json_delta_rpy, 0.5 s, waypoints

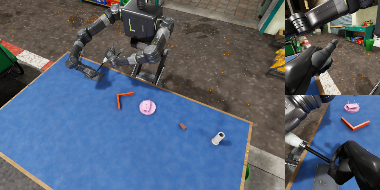R 470 -182 88, -60 -10 -80, 10 97 -20, 0, tips 18 39 106, 19 51 108, 6 45 63, -11 43 56, -22 42 51. L 266 -141 139, -65 -18 -74, 19 90 -39, 0, tips 67 -95 80, 22 -47 87, 5 -39 79, -11 -36 75, -29 -48 76. Base. Camera 1132 586 1065, -52 -28 -81, -46 89 -1

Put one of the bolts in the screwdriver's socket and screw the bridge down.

{"right": {"position": {"x": -0.5, "y": 0.2, "z": 0.0}, "thumb": {"thumb_x": 1.0, "thumb_y": 5.6, "thumb_z": -3.0}, "index": {"index_x": 0.9, "index_y": -5.5, "index_z": -3.8}, "middle": {"middle_x": 0.0, "middle_y": 0.0, "middle_z": -0.1}, "ring": {"ring_x": -0.2, "ring_y": 0.3, "ring_z": -0.1}, "little": {"little_x": 0.4, "little_y": 0.0, "little_z": 0.0}}, "left": {"position": {"x": 0.0, "y": -9.3, "z": 2.4}, "rotation": {"roll": -9.6, "pitch": 2.5, "yaw": 4.4}, "thumb": {"thumb_x": -2.2, "thumb_y": -0.9, "thumb_z": 0.5}, "index": {"index_x": 0.1, "index_y": 0.9, "index_z": -4.3}, "middle": {"middle_x": 0.0, "middle_y": -0.7, "middle_z": -4.3}, "ring": {"ring_x": -0.9, "ring_y": -1.2, "ring_z": -3.2}, "little": {"little_x": 0.0, "little_y": 0.1, "little_z": -1.5}}, "base": {"forward": 0.1, "left": 0.0, "turn_left": 0.0}}
